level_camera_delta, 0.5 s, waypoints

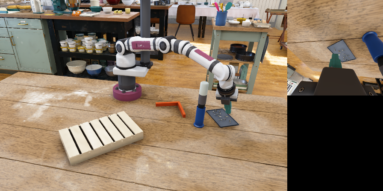R 379 526 839, 32 89 33, -87 14 48, 0. Camera 1376, 0 47 88, 100 0 0

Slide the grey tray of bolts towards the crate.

R496523502528519490500
